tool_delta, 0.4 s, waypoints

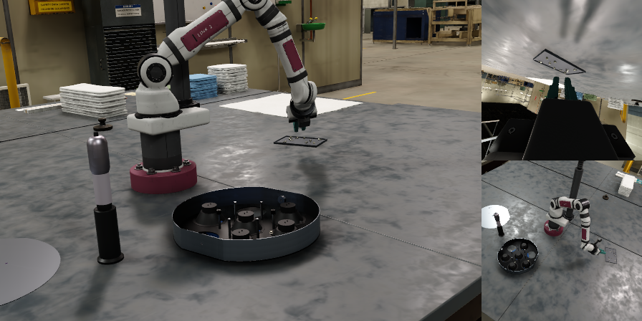R 163 365 1652, 3 57 82, -99 15 -7, 11. Camera 435, -1 27 96, 100 5 0

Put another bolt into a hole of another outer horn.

R462476599500478516500
